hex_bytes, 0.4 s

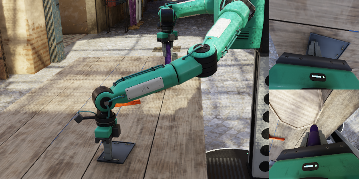R 162 398 1839, 0 100 0, 81 0 58, 33. L -118 573 1043, 0 100 0, 21 0 98, 2. Base. Camera 589, -2 31 95, 100 5 0

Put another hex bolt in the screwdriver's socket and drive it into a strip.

7F57FC84C800800800C98805A0E69A7667E0929FF8800800800
